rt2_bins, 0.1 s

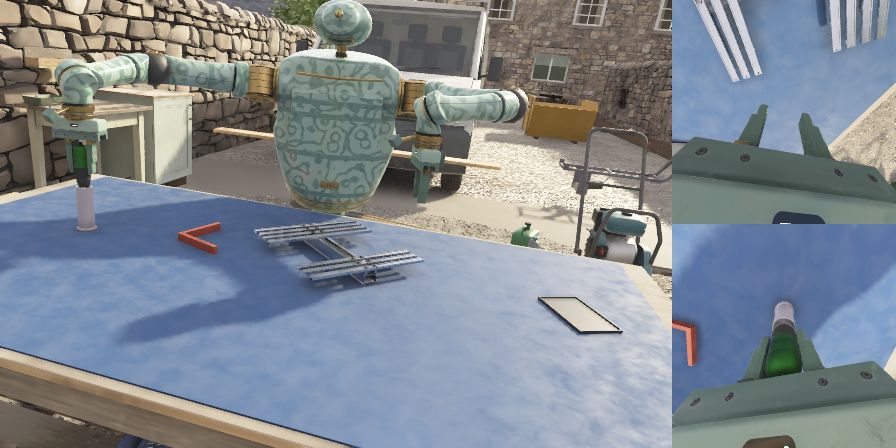R 500 -600 157, 1 0 -100, -2 -100 0, 34. L 480 230 163, 0 0 -100, -100 -7 0, 45. Base. Camera 1676 28 457, -95 0 -31, -3 100 9

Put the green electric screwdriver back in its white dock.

0 128 128 127 128 128 128 198 128 128 128 128 128 128 152 128 128 128
